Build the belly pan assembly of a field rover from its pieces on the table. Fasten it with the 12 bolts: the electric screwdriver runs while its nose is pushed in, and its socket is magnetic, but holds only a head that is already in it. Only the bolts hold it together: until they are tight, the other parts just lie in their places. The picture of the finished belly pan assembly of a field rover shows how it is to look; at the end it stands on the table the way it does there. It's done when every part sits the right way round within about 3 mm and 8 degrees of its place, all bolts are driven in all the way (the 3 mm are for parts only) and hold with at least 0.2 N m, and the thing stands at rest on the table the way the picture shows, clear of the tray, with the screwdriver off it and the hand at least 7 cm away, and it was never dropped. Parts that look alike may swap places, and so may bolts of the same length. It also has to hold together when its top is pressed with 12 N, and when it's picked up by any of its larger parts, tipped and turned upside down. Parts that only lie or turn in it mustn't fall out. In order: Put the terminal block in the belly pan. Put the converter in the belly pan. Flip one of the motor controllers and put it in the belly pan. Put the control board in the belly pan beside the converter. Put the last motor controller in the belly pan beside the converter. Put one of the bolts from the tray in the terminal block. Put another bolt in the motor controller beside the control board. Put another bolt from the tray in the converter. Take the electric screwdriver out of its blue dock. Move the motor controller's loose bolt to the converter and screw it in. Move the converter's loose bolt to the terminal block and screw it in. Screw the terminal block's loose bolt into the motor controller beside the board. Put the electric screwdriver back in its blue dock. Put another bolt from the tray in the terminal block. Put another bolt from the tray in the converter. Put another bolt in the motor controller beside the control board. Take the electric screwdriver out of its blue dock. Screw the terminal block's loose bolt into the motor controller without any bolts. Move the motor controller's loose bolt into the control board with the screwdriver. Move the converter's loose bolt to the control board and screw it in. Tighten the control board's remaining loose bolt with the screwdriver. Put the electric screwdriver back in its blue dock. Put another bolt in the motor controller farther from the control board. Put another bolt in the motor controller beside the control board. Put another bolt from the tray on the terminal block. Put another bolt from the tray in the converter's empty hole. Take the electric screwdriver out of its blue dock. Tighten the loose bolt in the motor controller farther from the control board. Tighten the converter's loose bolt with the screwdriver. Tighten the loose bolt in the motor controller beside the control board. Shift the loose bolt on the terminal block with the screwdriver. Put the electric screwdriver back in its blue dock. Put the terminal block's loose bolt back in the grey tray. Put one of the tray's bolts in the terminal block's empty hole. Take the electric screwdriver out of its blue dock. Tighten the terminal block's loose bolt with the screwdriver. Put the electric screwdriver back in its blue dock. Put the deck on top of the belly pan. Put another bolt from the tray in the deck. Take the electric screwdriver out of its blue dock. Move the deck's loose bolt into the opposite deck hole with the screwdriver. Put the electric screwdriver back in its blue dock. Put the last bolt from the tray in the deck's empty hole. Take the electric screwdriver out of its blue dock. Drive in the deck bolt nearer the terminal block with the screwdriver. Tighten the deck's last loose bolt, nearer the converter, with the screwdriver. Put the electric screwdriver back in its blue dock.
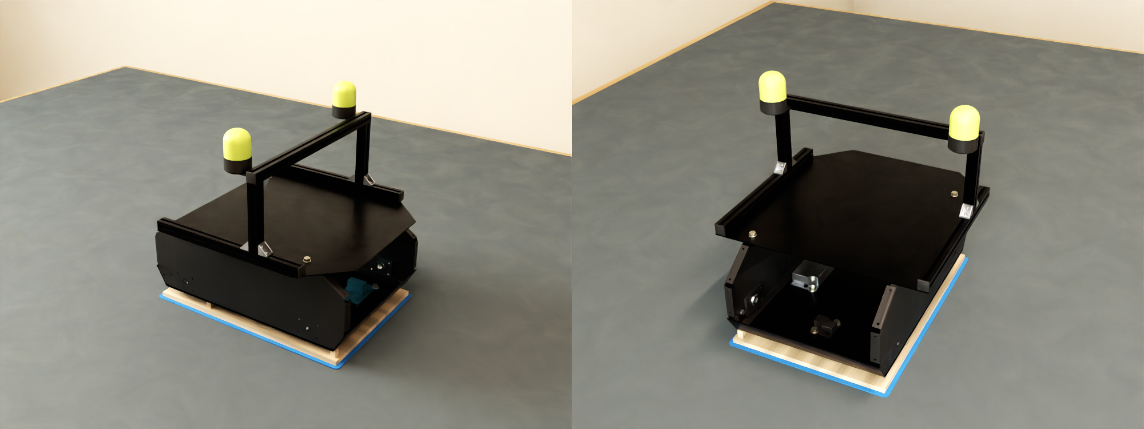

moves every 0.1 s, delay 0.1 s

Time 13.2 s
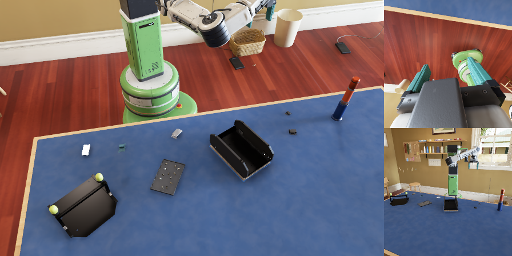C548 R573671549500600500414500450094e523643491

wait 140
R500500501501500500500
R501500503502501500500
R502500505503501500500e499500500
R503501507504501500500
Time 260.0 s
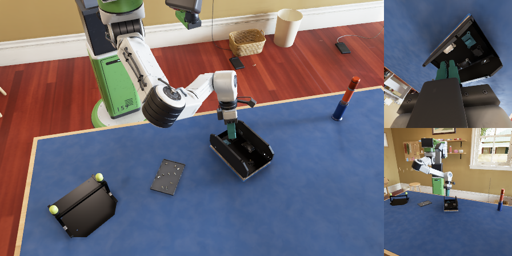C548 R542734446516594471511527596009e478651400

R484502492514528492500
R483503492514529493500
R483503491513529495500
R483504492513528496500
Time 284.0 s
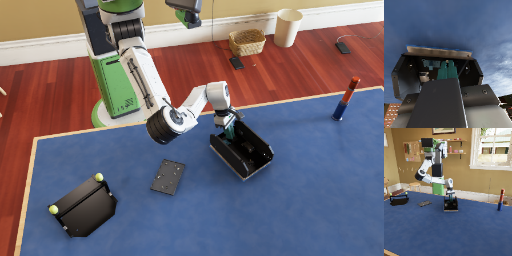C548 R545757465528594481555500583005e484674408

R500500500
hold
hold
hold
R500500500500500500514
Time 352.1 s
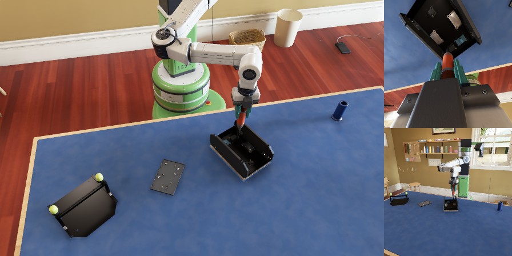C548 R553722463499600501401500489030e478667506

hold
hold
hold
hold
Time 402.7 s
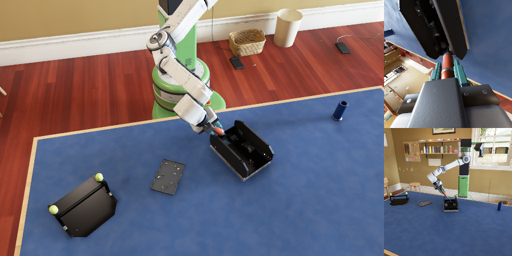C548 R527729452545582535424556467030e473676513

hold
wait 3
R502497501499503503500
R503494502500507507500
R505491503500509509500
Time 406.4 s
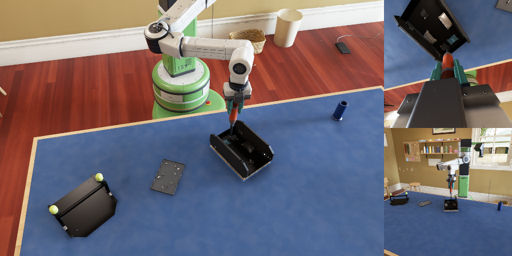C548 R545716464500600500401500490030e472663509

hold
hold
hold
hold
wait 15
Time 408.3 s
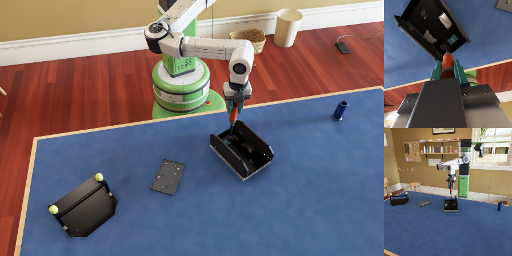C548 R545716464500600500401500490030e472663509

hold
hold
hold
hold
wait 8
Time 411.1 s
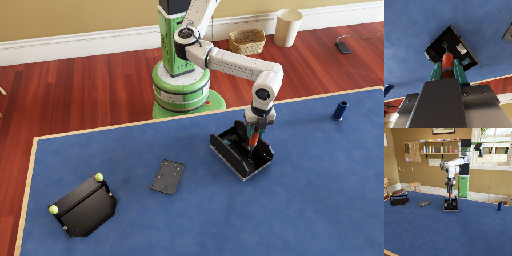C548 R562717432500600501401500490030e499659493

hold
R501498498
hold
hold
hold
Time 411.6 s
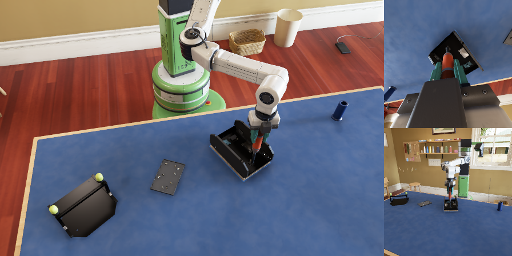C548 R564717429500600500401500490030e505658492

hold
hold
hold
hold
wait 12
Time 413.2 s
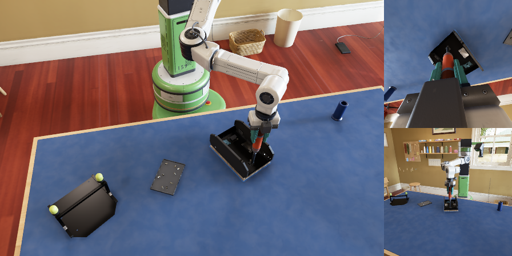C548 R564717429500600500401500490030e505658492

hold
R501500498
R502503494e506498498
R503506493
R502506496
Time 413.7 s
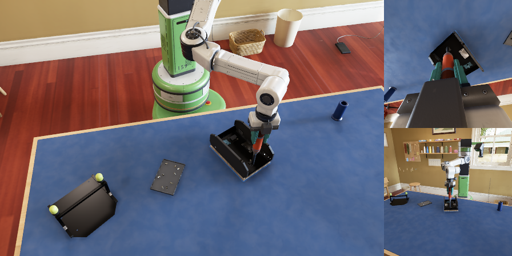C548 R564718428500600500401500490030e506658491

R501505499499500500500
R500503500
R500502501
hold
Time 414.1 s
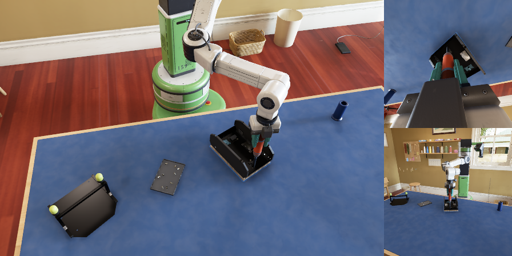C548 R565721427500600499401500489030e507659491

hold
hold
hold
hold
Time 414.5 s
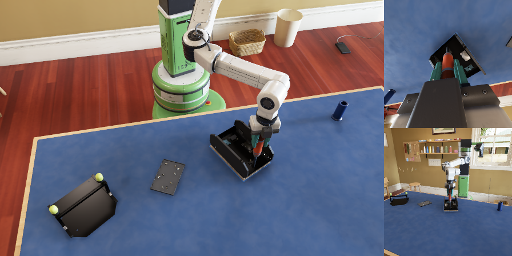C548 R565721427500600499401500490030e507659491

hold
hold
hold
R499500500
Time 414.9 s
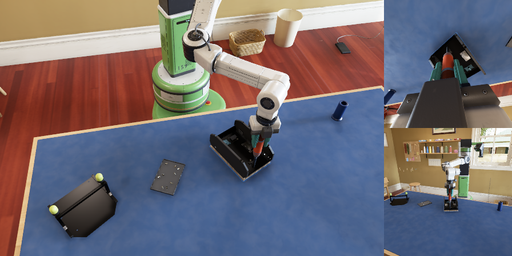C548 R565721427500600499401500490030e507659491

hold
hold
R500500500500500500500
hold
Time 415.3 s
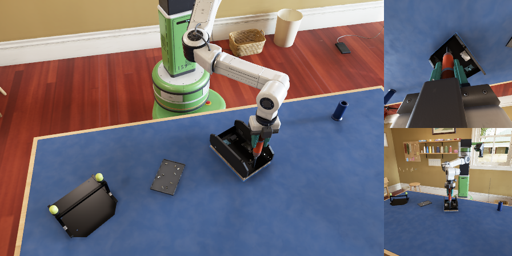C548 R565721427500600500401500490030e507659491

hold
hold
hold
hold
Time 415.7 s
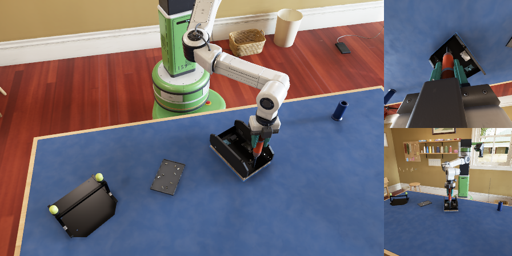C548 R565721427500600500401500490030e507659491

hold
hold
hold
hold
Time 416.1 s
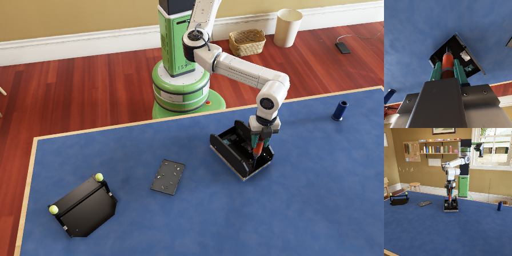C548 R565721427500600500401500490030e507659491

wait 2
R500499500
R500495500
R500492501
R499491504
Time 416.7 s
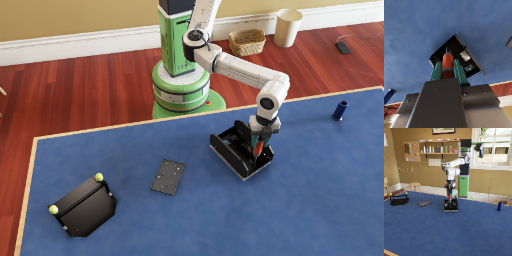C548 R565721427500600500401500490030e507659491

R498493506
R497498506
R498502505
R499504504
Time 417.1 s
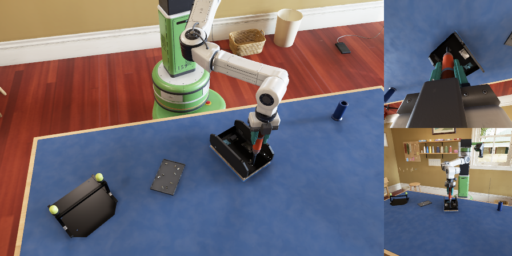C548 R564719429500600499401500490030e505659492

R500503502
R500502500
R500501500
R499500500
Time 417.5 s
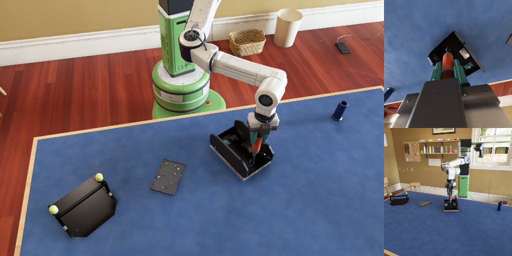C548 R564721430500600500401500490030e504660492

R499500501
hold
hold
hold
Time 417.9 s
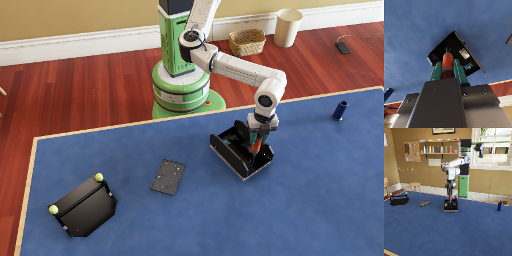C548 R564721430500600500401500490030e504661492

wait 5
R500499500
R500500500
hold
R500500501
R500500500
R500500500
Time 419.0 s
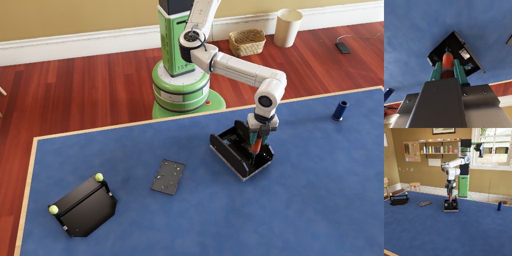C548 R564722430500600500401500490030e504661492

hold
R500500500
hold
hold
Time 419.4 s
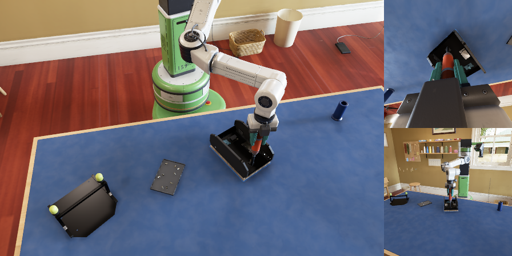C548 R564722430500600500401500490030e504661492

hold
hold
hold
hold
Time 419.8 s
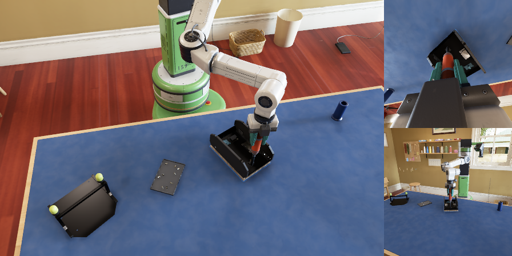C548 R564722430500600500401500490030e504661492

hold
hold
hold
hold
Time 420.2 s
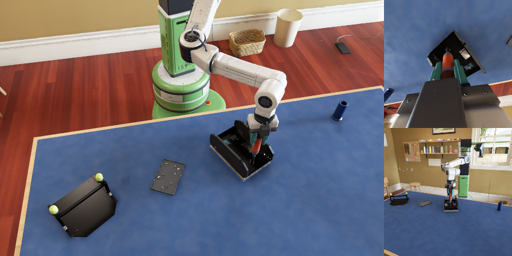C548 R564722430500600500401500490030e504661492

hold
hold
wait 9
R500502500
hold
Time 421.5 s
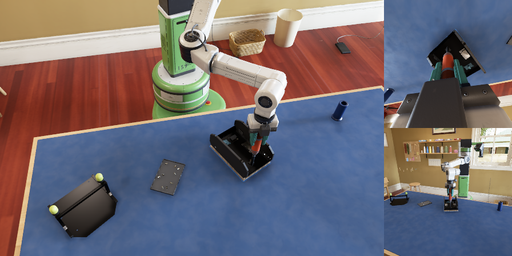C548 R564722430500600500401500490030e504661492

R500502500
R500502500
hold
R500502500
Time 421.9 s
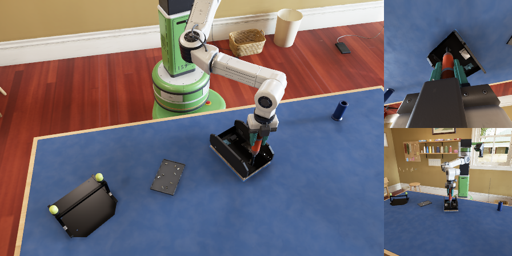C548 R564722430500600500401500490030e505661492

R500503500
hold
R500502500
hold
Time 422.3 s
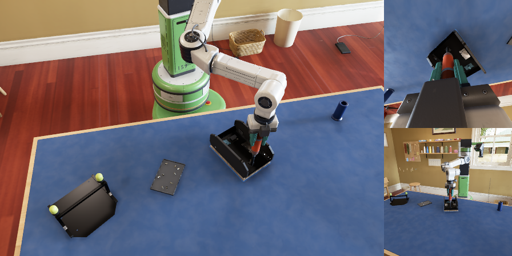C548 R564722430500600500401500490030e505661492

hold
R500503500
hold
hold
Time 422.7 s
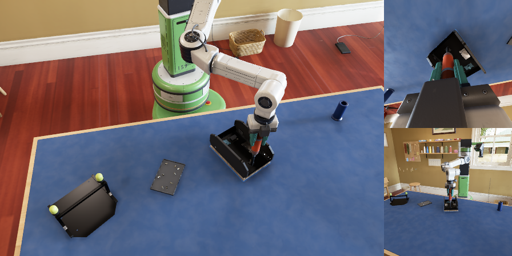C548 R564722430500600500401500490030e505661492

hold
hold
hold
R500503500
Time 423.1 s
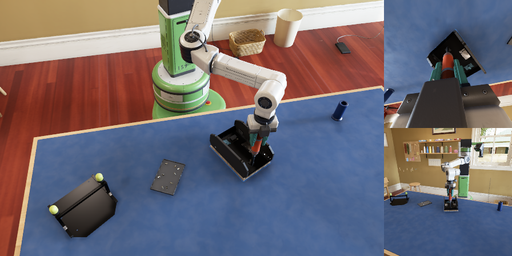C548 R564723430500600500401500490030e505661492

hold
hold
hold
hold
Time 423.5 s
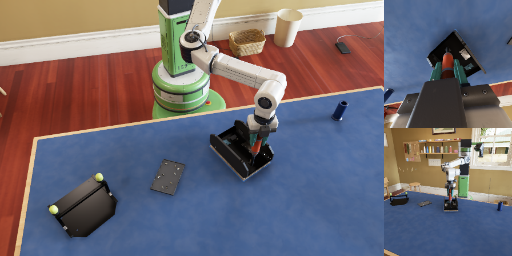C548 R564723430500600500401500490030e505662492

R500503500
hold
hold
hold
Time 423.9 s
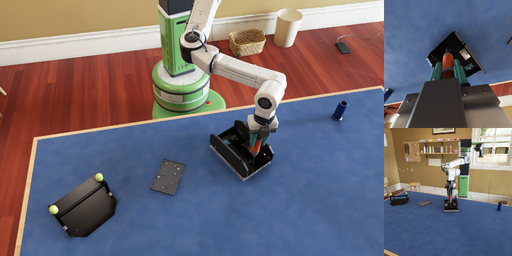C548 R564723430500600500401500490030e505662492

R500503500
hold
hold
R500503500
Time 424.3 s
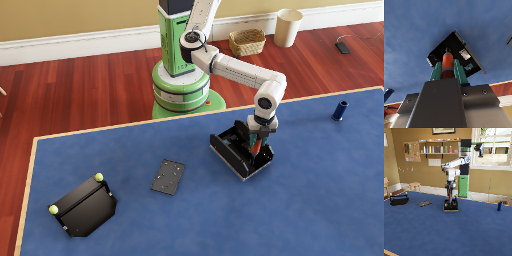C548 R564723430500600500401500490030e505662492

hold
hold
hold
hold
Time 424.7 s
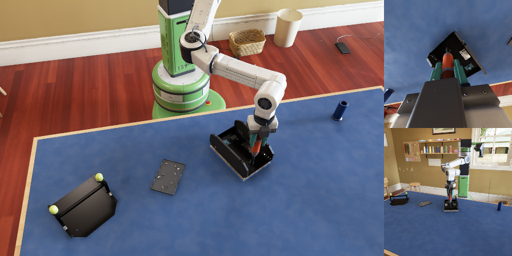C548 R564723430500600500401500489030e505662492

Re549596526
hold
hold
R485508506
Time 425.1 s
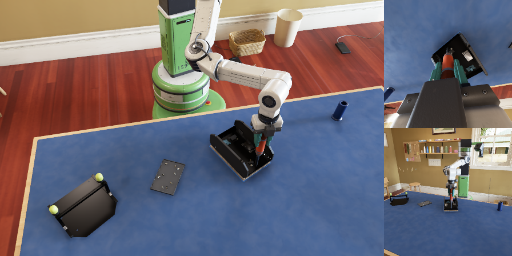C548 R568721428501600498401501486030e513677495

R494500503
R497501502
R497503502
hold
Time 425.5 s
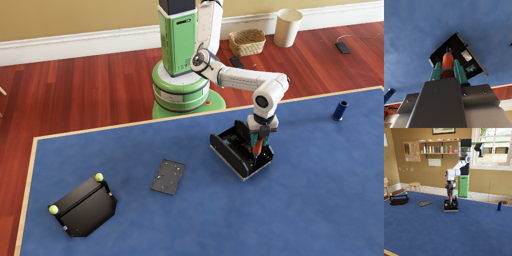C548 R565723429503600497401503489030e516686499

hold
R496503502
R496504502
hold
hold
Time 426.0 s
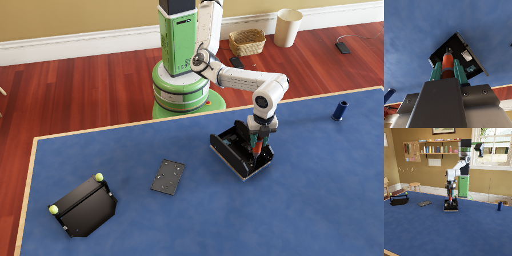C548 R565724429503600497401503489030e516687499

hold
hold
hold
hold
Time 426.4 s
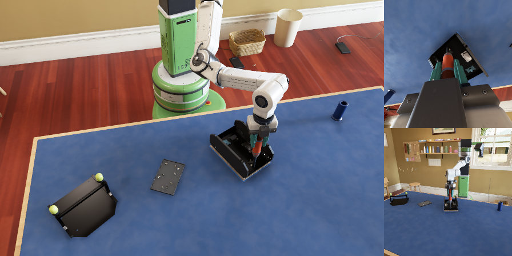C548 R564723429503600496401502489030e516687499

hold
Re530516507
hold
hold
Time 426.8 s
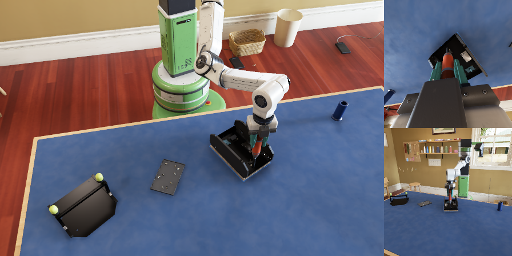C548 R564724429502600496401502489030e520690501

hold
hold
hold
hold
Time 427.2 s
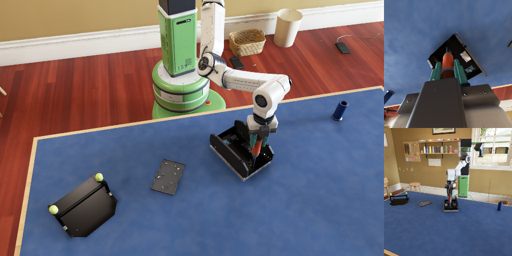C548 R564723429501600496401501489030e523691502

hold
hold
hold
hold
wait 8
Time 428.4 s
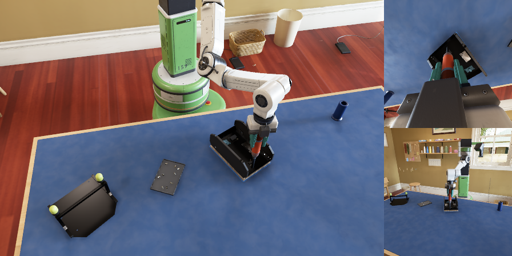C548 R564723429501600496401500490030e523691502

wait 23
R500503504
R500500504
R500495504
R500490504
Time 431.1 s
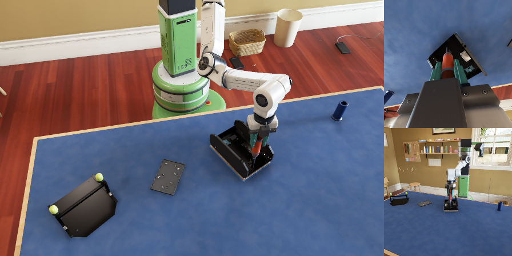C548 R564723429501600496401500490030e523691501

R500483504e499488493
R499479506501500500500e490490495
R498479511498500499500e479495499
R498487517496500498500e475501504
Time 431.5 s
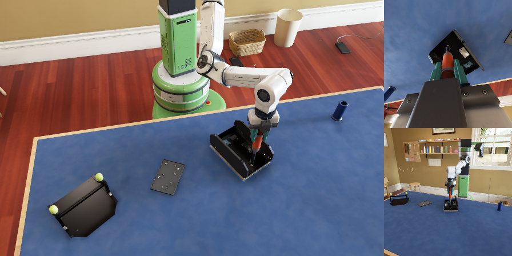C548 R564716432501600498401500490030e519688500

R498495518496500498500e475506508
R499500513
hold
hold
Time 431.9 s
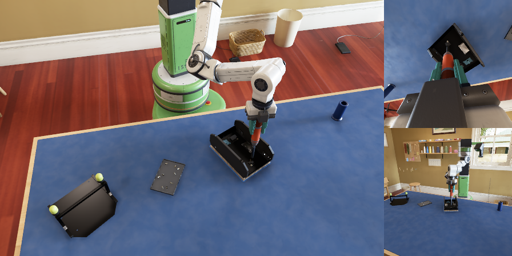C548 R563715437502600494401502489030e513690502

hold
hold
R500499500499500500500
hold
hold
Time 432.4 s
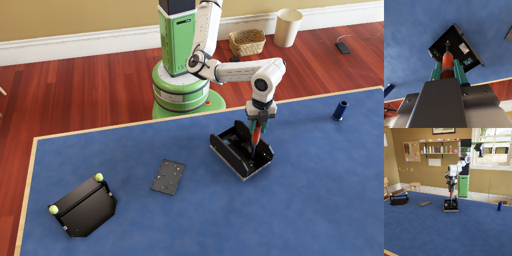C548 R563715437502600494401502489030e513690502

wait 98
Re497497499
R500499501501500500500
R499499501502500500500e496494497
hold
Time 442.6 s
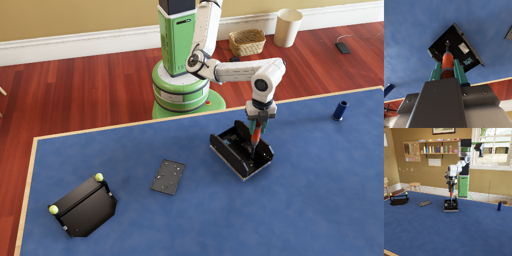C548 R563715437502600495401502489030e512690502

hold
hold
hold
hold
hold
hold
hold
R500498500
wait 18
R499500500
R494505501e492498501
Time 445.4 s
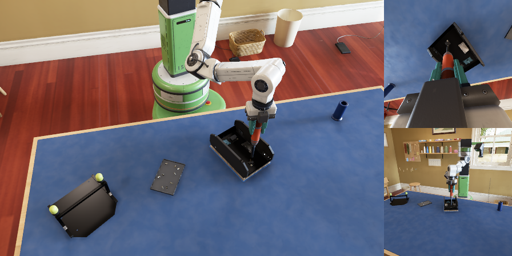C548 R563715437502600495401502489030e511688501

R489510501501500501500e486496501
R492511499503500501500e490493499
R498511498503500501500e497492496
R501509497502500501500
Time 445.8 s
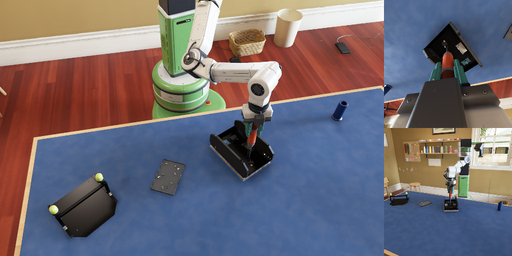C548 R560719437501600497401501489030e507687501

R500507497502500501500e500493496
R500505498e497492496
R500502499
R500500500e495494498
